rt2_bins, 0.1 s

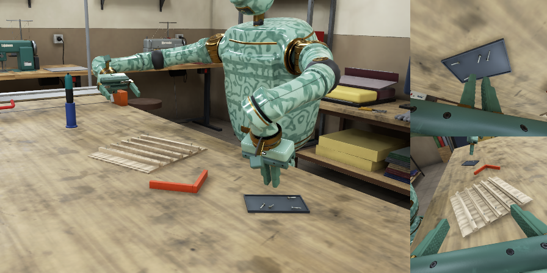R 534 -277 165, 0 92 -40, 100 0 0, 110. L 521 505 76, -38 -19 -91, 34 -94 5, 12. Base. Camera 1206 1175 439, -57 -78 -26, -81 58 2

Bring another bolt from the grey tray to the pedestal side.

0 128 128 128 128 128 128 0 128 128 126 128 128 129 228 128 128 128
